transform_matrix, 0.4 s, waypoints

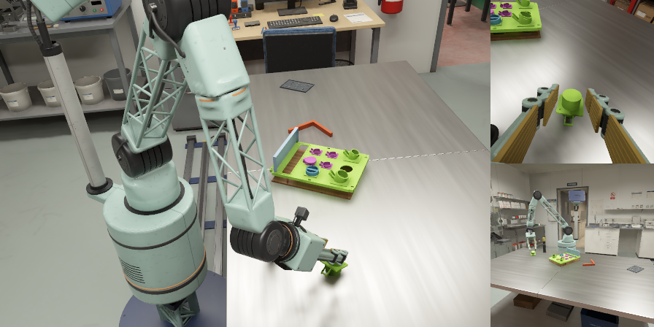R 77 -590 852, 72 -18 -68, -24 -97 0, 54. Base. Camera -683 -901 1708, 66 49 -57, 54 -84 -9
matrix: 0.655 -0.243 0.715 0.077 -0.166 -0.970 -0.178 -0.590 0.737 -0.002 -0.676 0.852; gripper: 0.054
base: 0.000 0.000 0.000

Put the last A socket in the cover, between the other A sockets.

matrix: 0.656 -0.245 0.714 0.090 -0.166 -0.970 -0.180 -0.594 0.736 0.000 -0.677 0.822
